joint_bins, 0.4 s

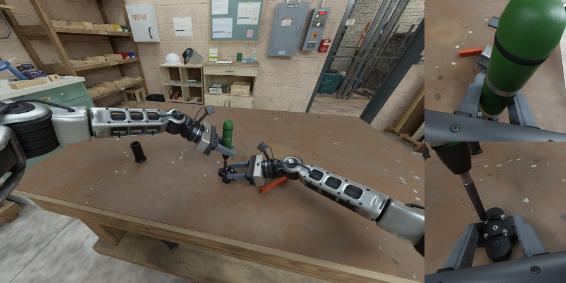R joints 52 40 -70 84 -58 35 -69, 521 -41 32, 25 88 -40, 96 -27 0, 50. L joints 94 30 -108 83 -25 36 107, 514 -29 142, 4 -86 -50, -100 -5 0, 32. Torso joints 313. Base. Camera 126 7 443, 82 6 -57, 8 -100 0

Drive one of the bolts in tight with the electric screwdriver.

128 128 128 128 128 128 128 115 127 128 128 127 128 128 127 50 128 128 128 128
